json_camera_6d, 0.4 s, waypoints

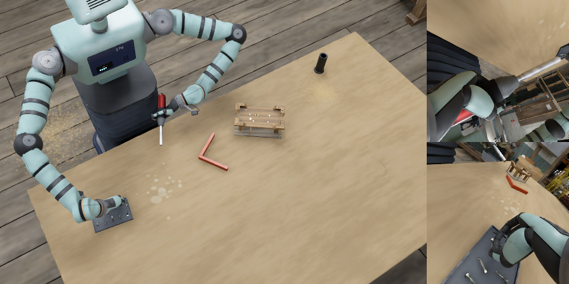R -375 244 1571, -10 35 93, 89 -39 24, 0, tips 15 34 90, 16 45 91, 5 38 53. L -242 -102 1651, -76 29 -58, 48 -36 -80, 0, tips 12 -35 101, 17 -41 102, 4 -38 101. Base. Camera 1492, 0 -52 -86
{"right": {"position": [-0.375, 0.244, 1.571], "rotation": [-0.447, -0.851, 0.276, 0.889, -0.390, 0.239], "gripper": 0.000, "thumb": [0.015, 0.034, 0.090], "index": [0.016, 0.045, 0.091], "middle": [0.005, 0.038, 0.053]}, "left": {"position": [-0.242, -0.102, 1.651], "rotation": [0.439, 0.888, -0.134, 0.476, -0.356, -0.804], "gripper": 0.000, "thumb": [0.012, -0.035, 0.101], "index": [0.017, -0.041, 0.102], "middle": [0.004, -0.038, 0.101]}, "base": [0.000, 0.000, 0.000]}

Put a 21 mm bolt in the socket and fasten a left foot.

{"right": {"position": [-0.368, 0.239, 1.571], "rotation": [-0.436, -0.857, 0.274, 0.895, -0.381, 0.231], "gripper": 0.000, "thumb": [0.016, 0.039, 0.087], "index": [0.017, 0.041, 0.089], "middle": [0.005, 0.038, 0.053]}, "left": {"position": [-0.242, -0.103, 1.650], "rotation": [0.441, 0.888, -0.131, 0.473, -0.354, -0.807], "gripper": 0.000, "thumb": [0.015, -0.053, 0.093], "index": [0.016, -0.025, 0.094], "middle": [0.004, -0.036, 0.100]}, "base": [0.000, 0.000, 0.000]}
